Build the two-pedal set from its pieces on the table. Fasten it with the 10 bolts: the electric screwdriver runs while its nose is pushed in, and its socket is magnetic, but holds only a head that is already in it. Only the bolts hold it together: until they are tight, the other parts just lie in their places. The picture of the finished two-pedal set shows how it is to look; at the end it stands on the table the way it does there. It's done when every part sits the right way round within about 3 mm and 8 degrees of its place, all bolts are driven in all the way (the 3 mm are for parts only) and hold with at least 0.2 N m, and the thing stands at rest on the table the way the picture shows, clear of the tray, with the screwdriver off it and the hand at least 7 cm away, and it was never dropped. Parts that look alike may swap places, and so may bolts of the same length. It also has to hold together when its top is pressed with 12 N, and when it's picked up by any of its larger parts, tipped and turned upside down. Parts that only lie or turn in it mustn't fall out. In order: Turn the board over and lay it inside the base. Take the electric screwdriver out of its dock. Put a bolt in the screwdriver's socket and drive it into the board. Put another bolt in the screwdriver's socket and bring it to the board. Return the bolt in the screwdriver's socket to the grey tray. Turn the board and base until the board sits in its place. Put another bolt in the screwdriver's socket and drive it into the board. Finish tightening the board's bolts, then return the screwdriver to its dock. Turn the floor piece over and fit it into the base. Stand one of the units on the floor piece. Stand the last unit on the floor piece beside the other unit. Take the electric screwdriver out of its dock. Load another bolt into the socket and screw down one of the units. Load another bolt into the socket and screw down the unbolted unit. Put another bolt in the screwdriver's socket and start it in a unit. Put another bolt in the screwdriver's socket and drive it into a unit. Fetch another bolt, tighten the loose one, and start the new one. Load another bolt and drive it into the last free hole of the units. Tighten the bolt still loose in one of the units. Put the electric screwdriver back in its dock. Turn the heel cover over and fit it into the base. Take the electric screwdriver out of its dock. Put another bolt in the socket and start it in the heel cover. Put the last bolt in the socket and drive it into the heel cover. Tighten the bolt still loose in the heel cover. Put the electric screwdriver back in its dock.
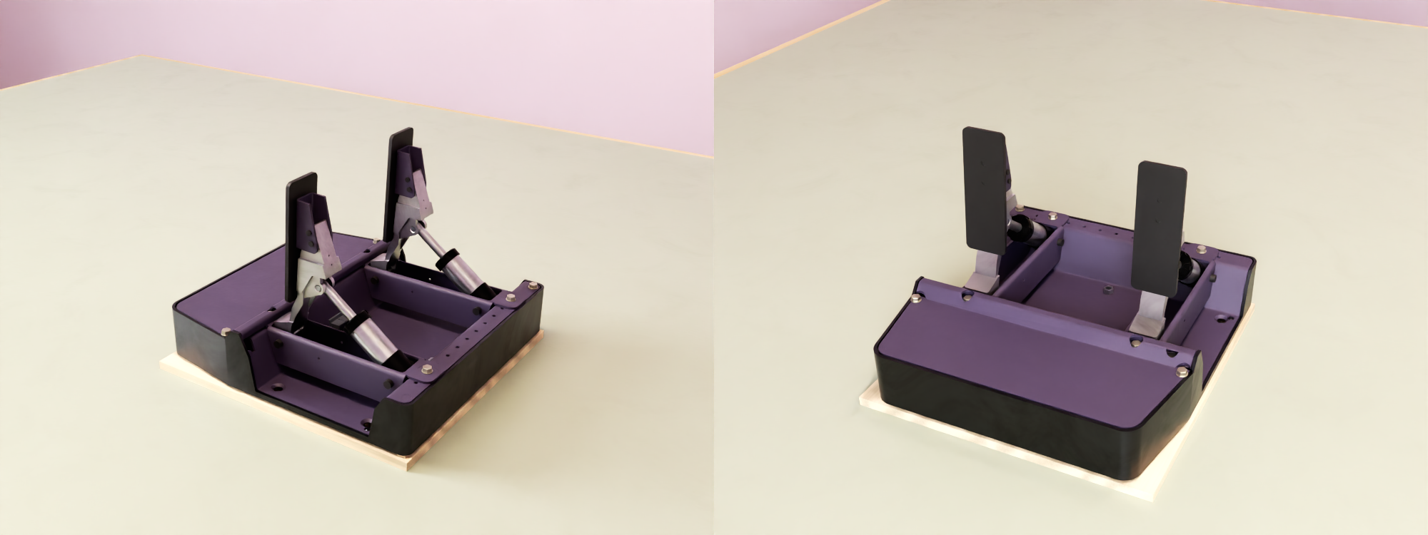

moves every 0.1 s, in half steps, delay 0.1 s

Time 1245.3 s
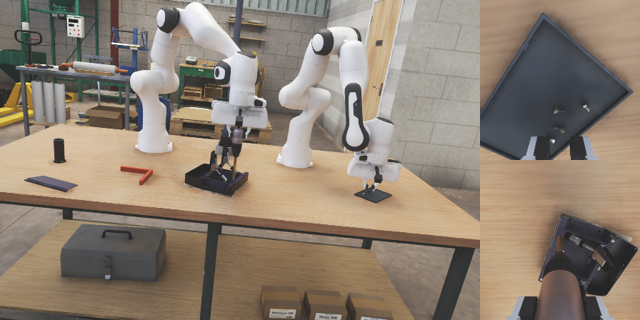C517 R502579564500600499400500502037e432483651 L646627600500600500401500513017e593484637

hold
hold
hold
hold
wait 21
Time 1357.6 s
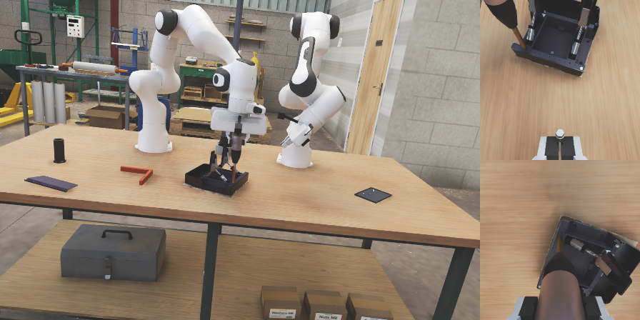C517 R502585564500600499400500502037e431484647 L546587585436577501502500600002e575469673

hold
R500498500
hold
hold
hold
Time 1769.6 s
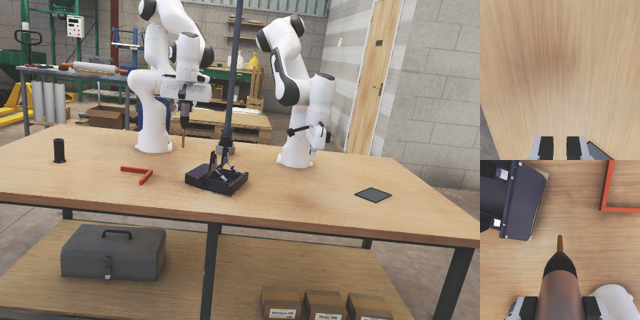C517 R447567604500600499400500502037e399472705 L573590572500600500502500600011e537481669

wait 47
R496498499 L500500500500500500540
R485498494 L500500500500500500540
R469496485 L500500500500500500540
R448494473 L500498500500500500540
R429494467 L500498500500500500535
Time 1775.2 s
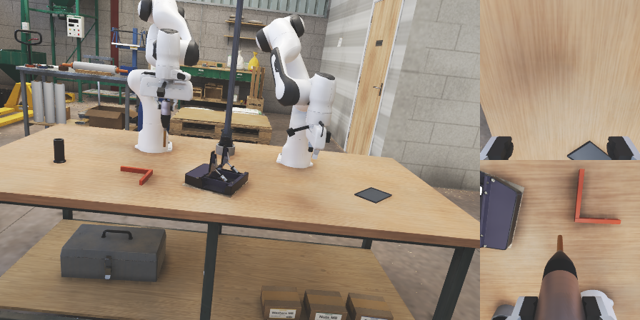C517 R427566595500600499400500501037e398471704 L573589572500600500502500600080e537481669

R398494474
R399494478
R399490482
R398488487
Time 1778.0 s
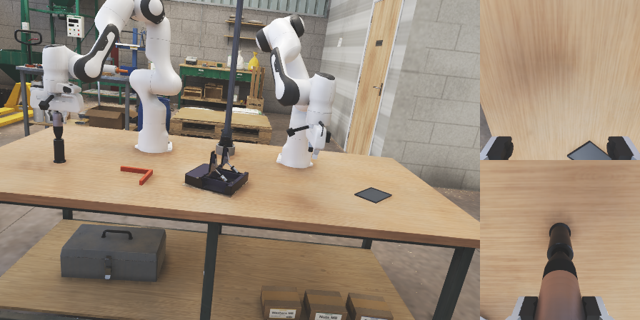C517 R319591604500600499400500502037e385470672 L573589572500600500502500600080e537481669

R500508500
R500504500
hold
R500500500500500500524
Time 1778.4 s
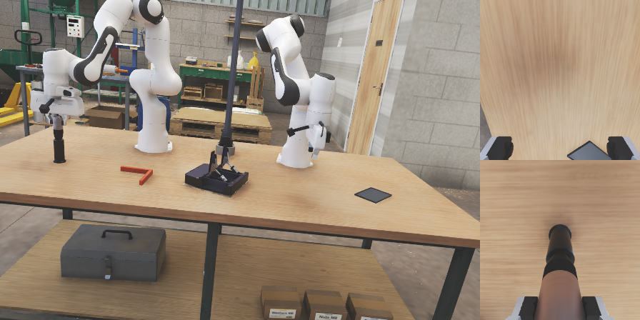C517 R319594604500600499400500502037e384471670 L573589572500600500502500600080e537481669

hold
R500500500
hold
hold
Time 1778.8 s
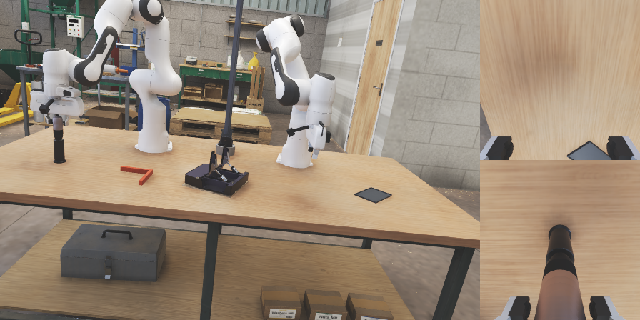C517 R319594604500600499400500502058e384471670 L573589572500600500502500600080e537481669

hold
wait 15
R500494500
R500486500
R500472500
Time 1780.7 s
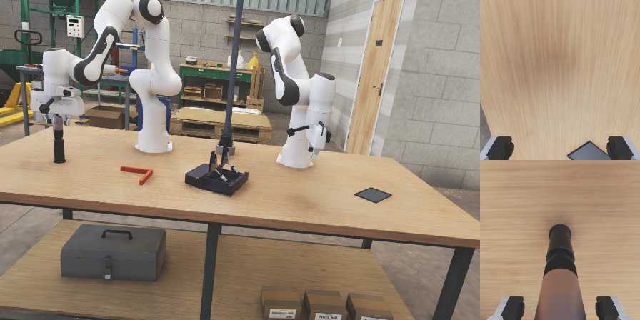C517 R319593604500600499400500502061e384471670 L573589572500600500502500600080e537481669

R500460500
R498452501
R498454501
R498464501
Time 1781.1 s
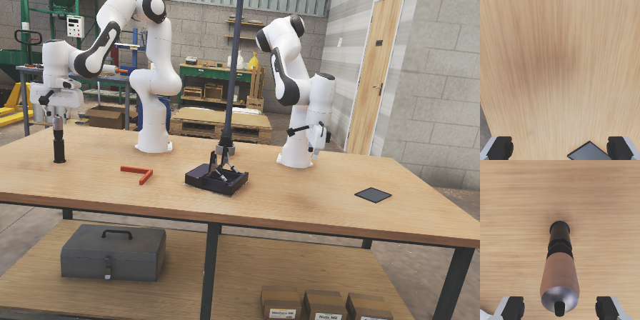C517 R319585604499600499400499502061e386470677 L573589572500600500502500600080e537481669

R500476500
R502488499
hold
hold
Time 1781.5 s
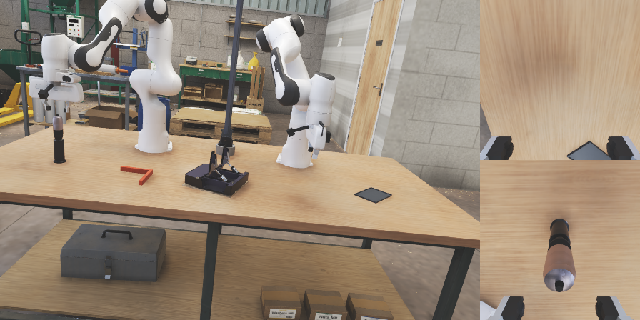C517 R319580604500600499400500502061e387469681 L573589572500600500502500600080e537481669

hold
hold
hold
hold
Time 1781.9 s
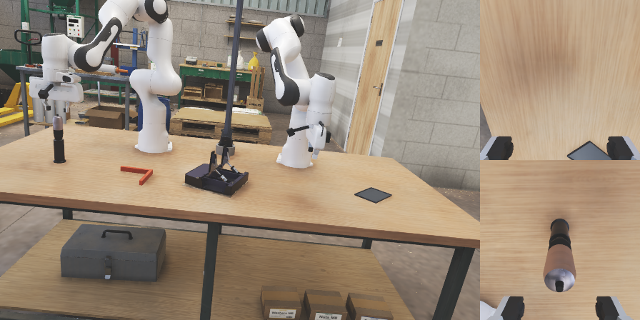C517 R319580604500600499400500502061e387469681 L573589572500600500502500600080e537481669

hold
hold
hold
hold
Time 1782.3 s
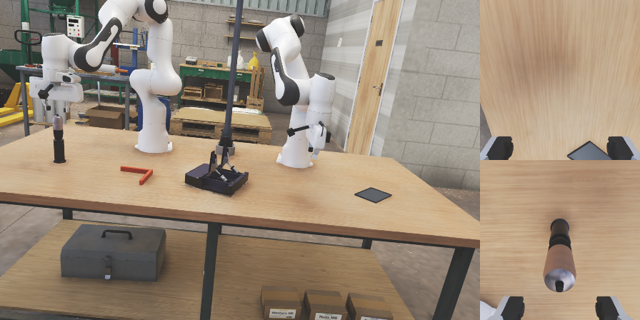C517 R319580604500600499400500502061e387469681 L573589572500600500502500600080e537481669

done
